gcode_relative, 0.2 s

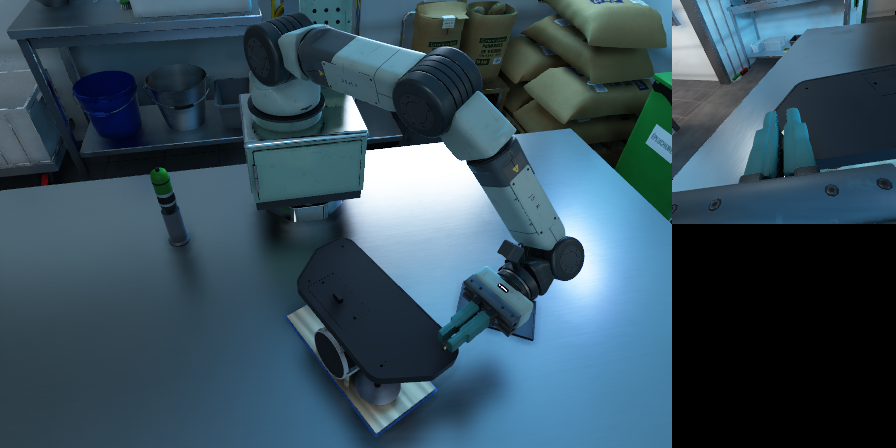R 549 141 919, 39 -90 -22, -92 -40 0, 8. Camera 883 -114 1517, -70 16 -69, 20 98 2

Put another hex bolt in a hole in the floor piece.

G91 G1 X-0.1 Y-0.7 Z0.0 A0.0 B0.0 C0.0 S0.0
